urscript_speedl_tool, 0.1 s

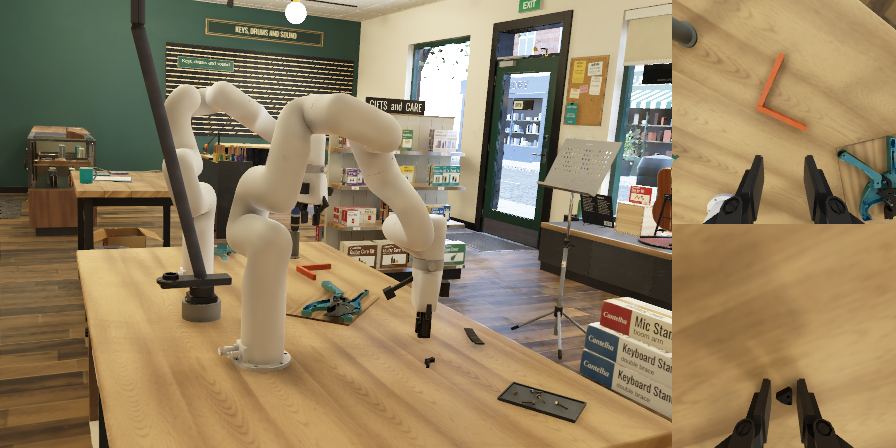R 247 504 1491, 0 100 0, -4 0 100, 26. L -67 332 2036, 0 100 0, 81 0 -58, 41. Camera 1293, 1 17 99, 100 -6 0

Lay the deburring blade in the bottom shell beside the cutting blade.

speedl(in_tool([0.000, 0.000, 0.000, 0.00, 0.00, 0.00]), a=5) # right
rq_move(232) # right
speedl(in_tool([0.000, 0.000, 0.000, 0.00, 0.00, 0.00]), a=5) # left
rq_move(139) # left
